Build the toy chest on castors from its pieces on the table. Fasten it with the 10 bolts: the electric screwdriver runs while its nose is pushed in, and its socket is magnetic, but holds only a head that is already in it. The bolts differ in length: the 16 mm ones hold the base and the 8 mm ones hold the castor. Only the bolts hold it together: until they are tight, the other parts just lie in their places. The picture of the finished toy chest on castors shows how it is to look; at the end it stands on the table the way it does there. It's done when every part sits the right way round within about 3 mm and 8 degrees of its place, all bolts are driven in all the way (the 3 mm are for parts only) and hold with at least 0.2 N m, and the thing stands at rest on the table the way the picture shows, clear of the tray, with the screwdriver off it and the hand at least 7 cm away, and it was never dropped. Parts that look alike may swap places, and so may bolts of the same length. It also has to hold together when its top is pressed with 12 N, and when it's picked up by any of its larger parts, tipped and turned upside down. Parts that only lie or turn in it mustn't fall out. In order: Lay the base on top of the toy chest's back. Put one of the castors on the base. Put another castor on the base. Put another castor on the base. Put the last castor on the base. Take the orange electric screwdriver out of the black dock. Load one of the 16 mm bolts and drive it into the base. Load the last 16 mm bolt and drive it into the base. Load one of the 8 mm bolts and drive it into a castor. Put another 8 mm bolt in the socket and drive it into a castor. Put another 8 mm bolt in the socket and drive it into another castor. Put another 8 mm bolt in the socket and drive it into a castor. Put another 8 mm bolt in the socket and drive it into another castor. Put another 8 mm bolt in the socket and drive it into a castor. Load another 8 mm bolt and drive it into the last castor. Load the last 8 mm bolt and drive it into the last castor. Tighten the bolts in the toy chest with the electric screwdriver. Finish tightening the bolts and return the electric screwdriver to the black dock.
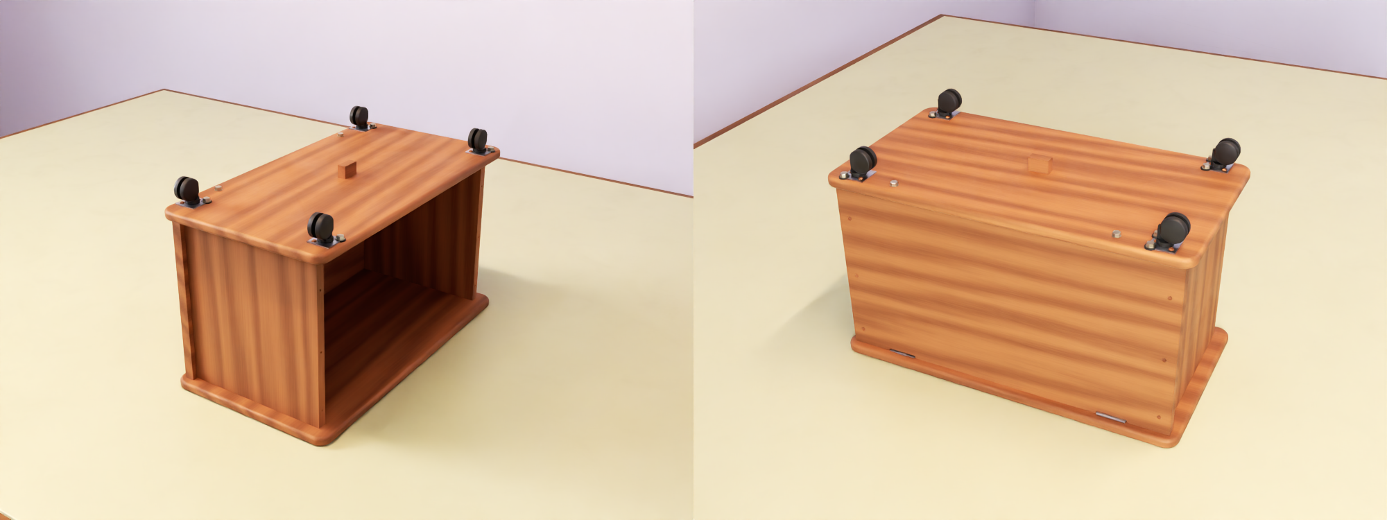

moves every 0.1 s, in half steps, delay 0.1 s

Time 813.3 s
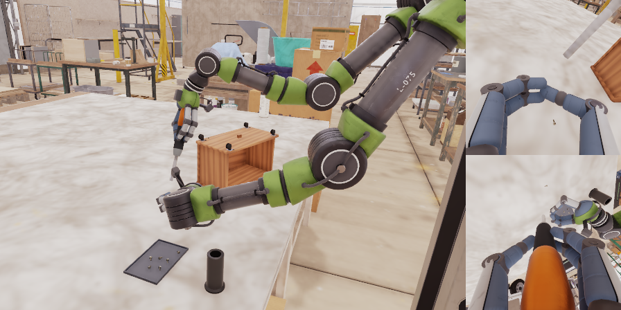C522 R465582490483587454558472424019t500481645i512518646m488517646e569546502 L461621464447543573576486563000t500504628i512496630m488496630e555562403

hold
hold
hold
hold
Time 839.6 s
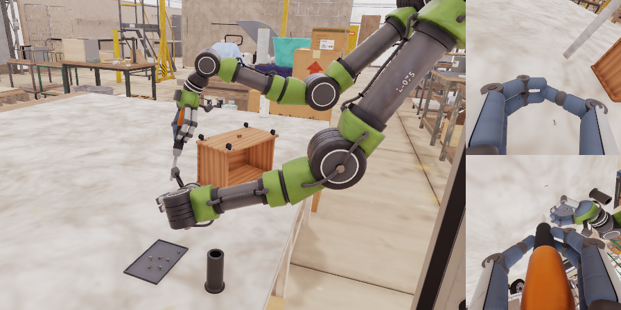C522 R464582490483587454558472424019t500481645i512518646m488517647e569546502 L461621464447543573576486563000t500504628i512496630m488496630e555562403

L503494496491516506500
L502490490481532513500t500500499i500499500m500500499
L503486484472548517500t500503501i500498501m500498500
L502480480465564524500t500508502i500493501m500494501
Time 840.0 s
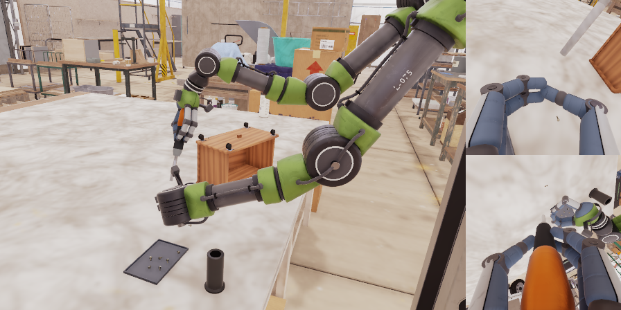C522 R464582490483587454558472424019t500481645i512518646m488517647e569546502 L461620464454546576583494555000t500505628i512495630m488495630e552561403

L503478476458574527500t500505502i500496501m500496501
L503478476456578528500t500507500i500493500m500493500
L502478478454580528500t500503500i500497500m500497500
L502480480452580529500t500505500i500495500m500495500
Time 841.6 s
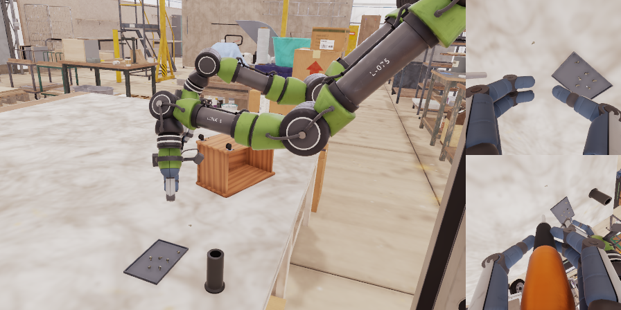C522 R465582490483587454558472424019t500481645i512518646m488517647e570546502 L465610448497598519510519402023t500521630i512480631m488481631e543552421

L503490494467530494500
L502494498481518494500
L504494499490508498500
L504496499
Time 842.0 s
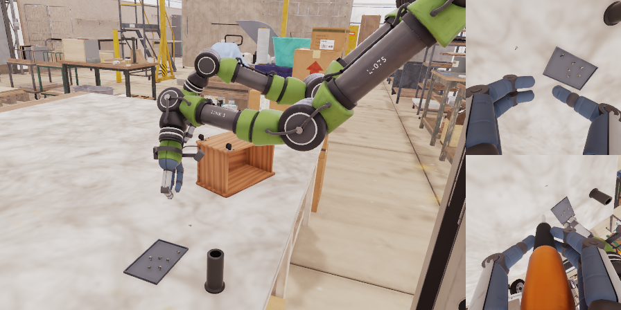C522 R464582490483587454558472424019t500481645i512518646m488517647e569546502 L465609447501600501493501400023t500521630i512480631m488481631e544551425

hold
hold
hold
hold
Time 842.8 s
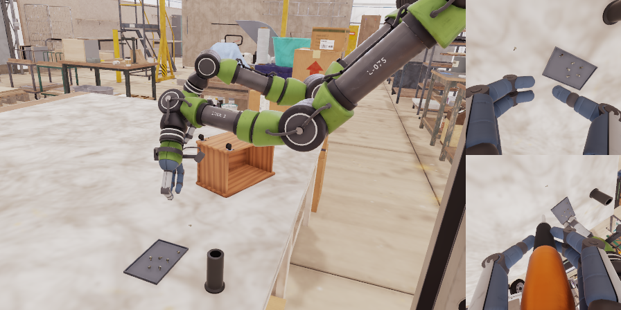C522 R464584490483587454558472424019t500481645i512518646m488517647e570547502 L465610447500600500492500400023t500521630i512480631m488481631e544552425

R502564500e496566501 L502564500e493566503
R502570500e496572501 L502570500e494572501
R502570500e494574501 L502570498e494576501
R504562501e494572501 L502564498e493574503
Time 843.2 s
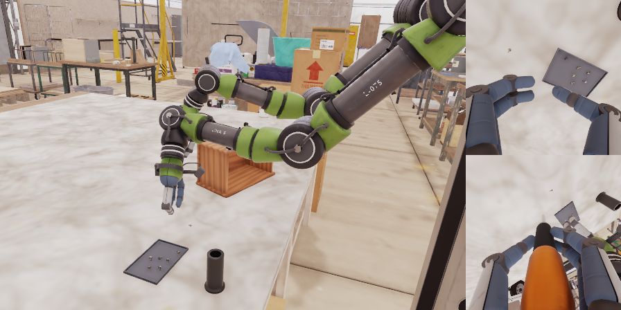C522 R464596490483587454558472424019t500481645i512518646m488517647e570557502 L465622447500600500492500400023t500521630i512480631m488481631e544561425

R504550501e492564500 L502552498e491566502
R502532500e492550500 L502534500e491550504
hold
hold
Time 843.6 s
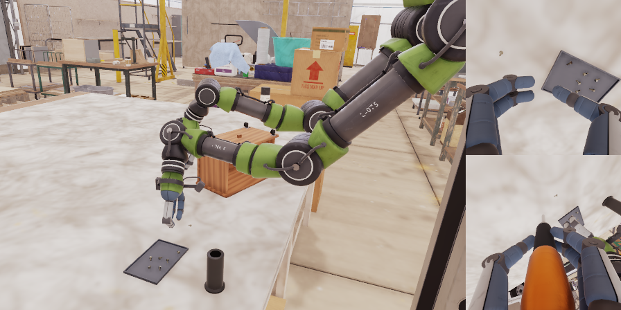C522 R465605490483587454558472424019t500481645i512518646m488517647e570567502 L465631447500600500492500400023t500521630i512480631m488481631e544572425

hold
hold
hold
hold
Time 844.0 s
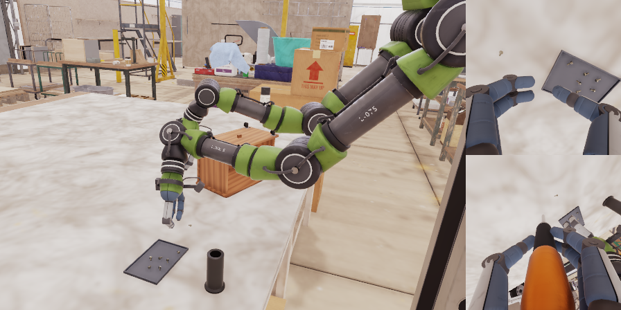C522 R464605490483587454558472424019t500481645i512518646m488517647e569569502 L465631447500600500492500400023t500521630i512480631m488481631e544574425

hold
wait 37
R504496501
R507490507
R511484518
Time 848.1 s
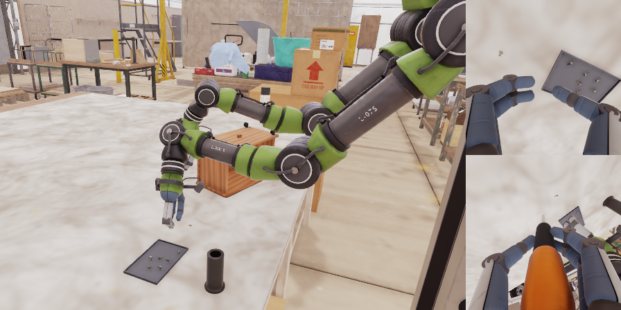C522 R464605490483587454558472424019t500481645i512518646m488517647e569569502 L465631447500600500492500400023t500521630i512480631m488481631e544574425

R517470538
R526458556
R530442575 L506500509
R532434588 L510502520
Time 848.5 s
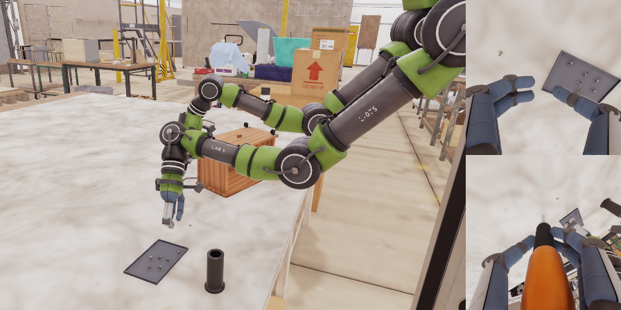C522 R467600496483587454558472424019t500481645i512518646m488517647e570570504 L465631447500600500492500400023t500521630i512480631m488481631e544574425

R533428594 L519506547
R534430596 L527510570
R536430599 L535516594
R538430599 L537520601
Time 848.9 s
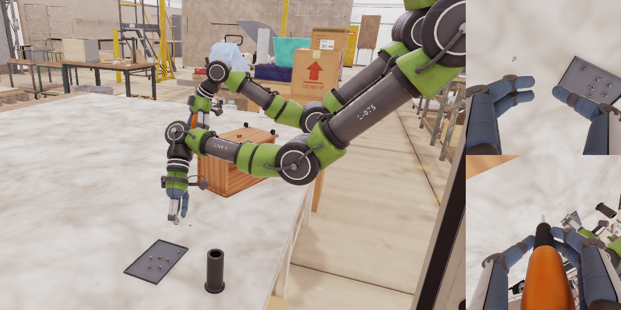C522 R473589512482587454558472424019t500481645i512518646m488517647e571570511 L468632455500600500492500400023t500521630i512480631m488481631e544573428

R535434592 L529530579
R531442579 L520538545
R523456559 L509538516
R515466540 L504528503
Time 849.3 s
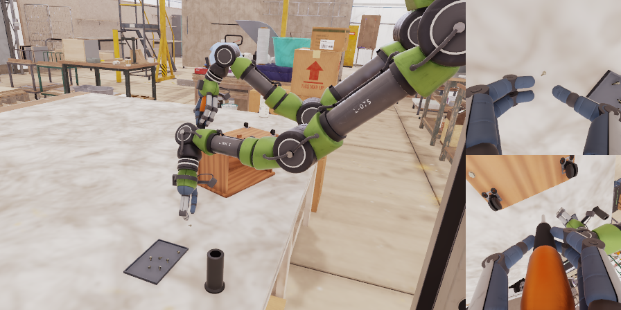C522 R478578528482587454558472424019t500481645i512518646m488517647e571568519 L473638468500600500492500400023t500521630i512480631m488481631e544569436

R508478522 L502514500
hold
hold
L502498498
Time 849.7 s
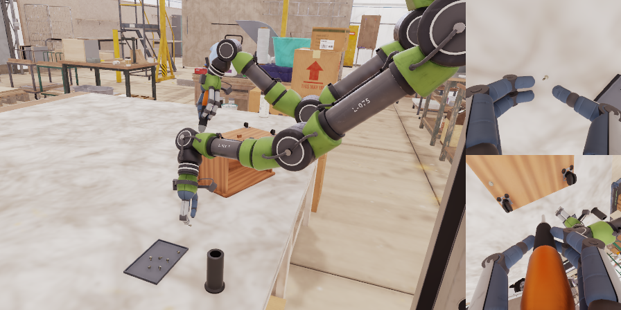C522 R480575532483587454558472424019t500481645i512518646m488517647e570567522 L473641468500600500492500400023t500521630i512480631m488481631e544568436

hold
L503498496500498500500
hold
hold
R504496499 L502498498
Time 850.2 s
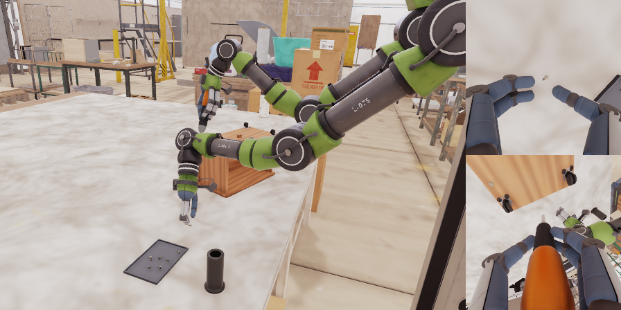C522 R480575532483587454558472424019t500481645i512518646m488517647e570567522 L473641468500600500493500400023t500521630i512480631m488481631e544568436

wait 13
Lt500497500i500503500m500503500
L502502498500502500500t500495500i500505500m500505500
L502506498500504500500t500495500i500505500m500505500
L502510498500506500500t500499500i500501500m500501500
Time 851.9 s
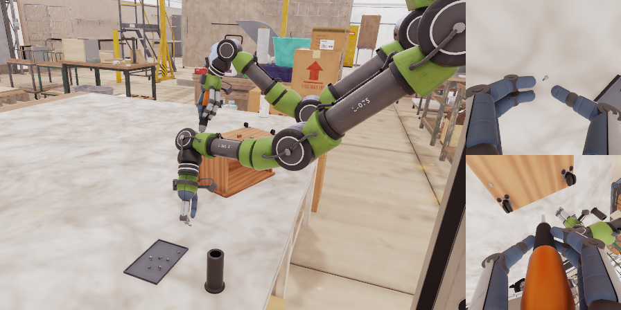C522 R480575532483587454558472424019t500481645i512518646m488517647e570567522 L473641468500600500493500400018t500518630i512482631m488483631e543568436

L502512500t500497499i500502499m500502499
L502512500500504500500t500495497i500504498m500504498
L504510499t500494497i500505498m500505498
L503508496
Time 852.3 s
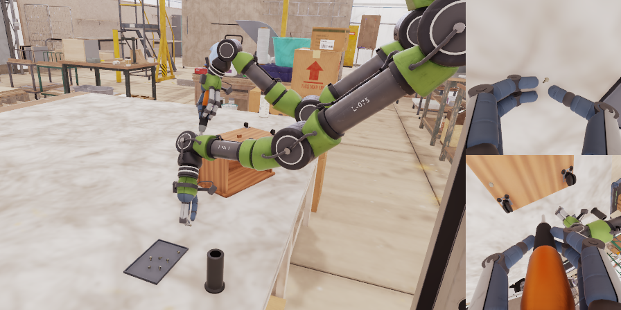C522 R480575532483587454558472424019t500481645i512518646m488517647e570567522 L473644468501600500490500400011t500514629i512486630m488486630e543567437

L503508496
L503508496t500503503i500498502m500498502
L504506499
L504504499
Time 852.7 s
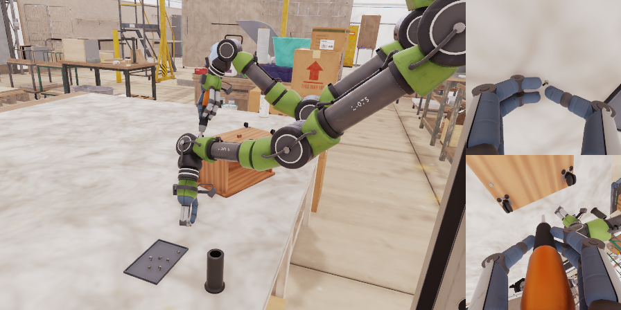C522 R480575532483587454558472424019t500481645i512518646m488517647e570567522 L473645468501600500490500401004t500511627i512489629m488489629e543567437

L502498498
Lt500502501
hold
hold
Lt500502501
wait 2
Lt500499501i500502500m500502500
L505498497t500499499i500502499m500502499
Lt500496498i500503498m500503498
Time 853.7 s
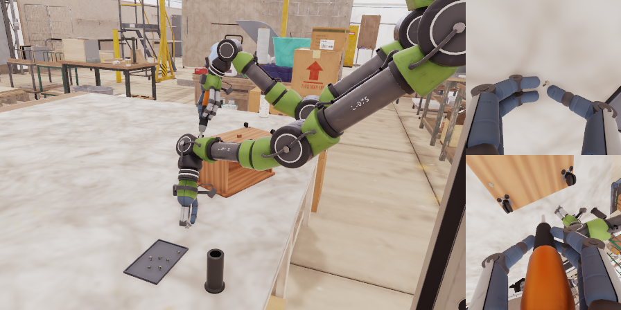C522 R480575532483587454558472424019t500481645i512518646m488517647e570567522 L473646468501600500490500401009t500514629i512487631m488487631e543567437

Lt500495497i500504498m500504498
hold
L502498498t500497499
Lt500499500
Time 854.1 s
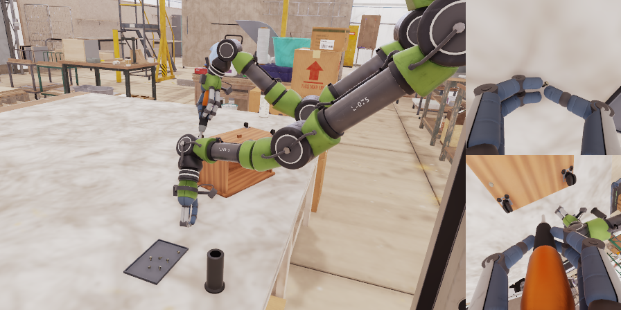C522 R480575532483587454558472424019t500481645i512518646m488517647e570567522 L473646468501600500490500401001t500509627i512491629m488491629e543567437

L502500498t500499500i500502500m500502500
Lt500499500
L502498498t500498500i500502500m500502500
hold
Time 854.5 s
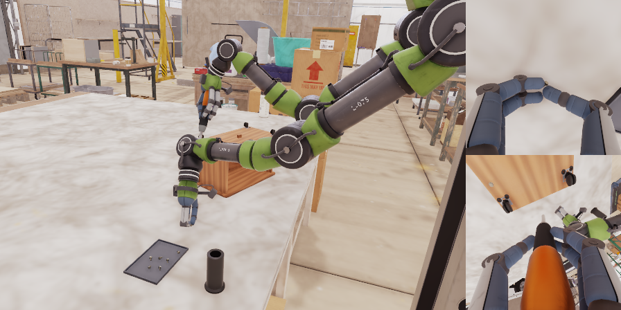C522 R480575532483587454558472424019t500481645i512518646m488517647e570567522 L473646468501600500490500401000t500507626i512493629m488493629e543567437

Lt500498500i500502500m500502500
L502498498
L502500498t500498500i500502500m500502500
Lt500499500
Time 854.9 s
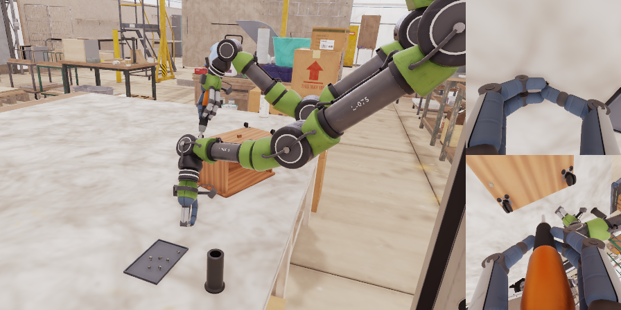C522 R480575532483587454558472424019t500481645i512518646m488517647e570567522 L473646468501600500490500401000t500506627i512494629m488495629e543567437

Lt500500501i500501500m500501500
hold
hold
Lt500499500
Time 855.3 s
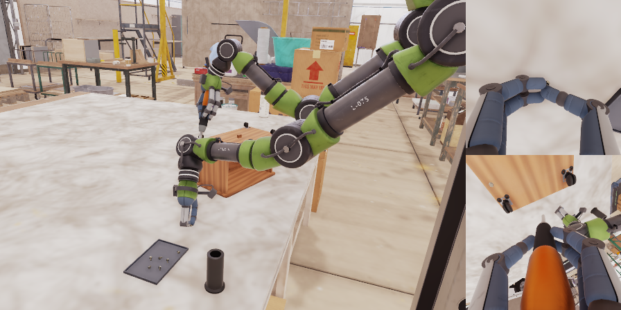C522 R480575532483587454558472424019t500481645i512518646m488517647e570567522 L473646468501600500490500401000t500505627i512495629m488495629e543567437

hold
hold
hold
hold
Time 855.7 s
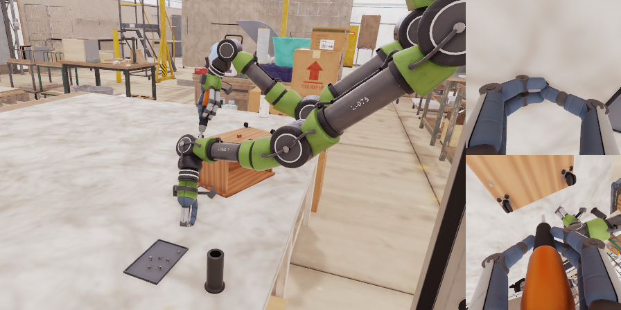C522 R480575532483587454558472424019t500481645i512518646m488517647e570567522 L473646468501600500490500401000t500505627i512495629m488495629e543567437

hold
hold
L502498498
hold
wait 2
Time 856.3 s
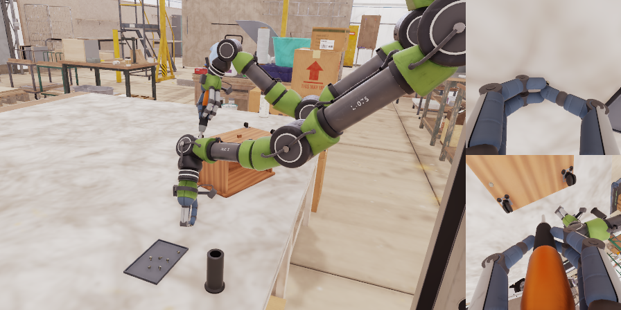C522 R480575532483587454558472424019t500481645i512518646m488517647e570567522 L473646468501600500490500401000t500505627i512495629m488495629e542566437

hold
hold
hold
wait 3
L505492497
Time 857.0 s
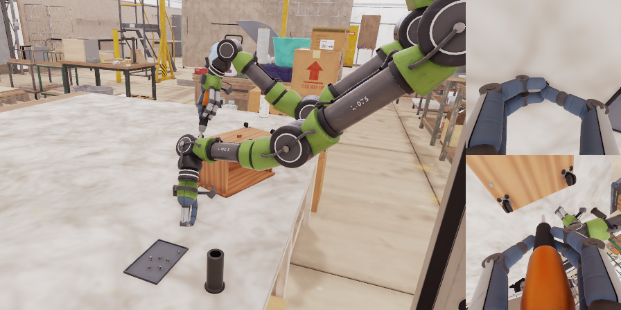C522 R480575532483587454558472424019t500481645i512518646m488517647e570567522 L473646468501600500490500401000t500505627i512495629m488495629e542566437

L504484499
L502478498
L500474498i500502500m500502500
L501472496
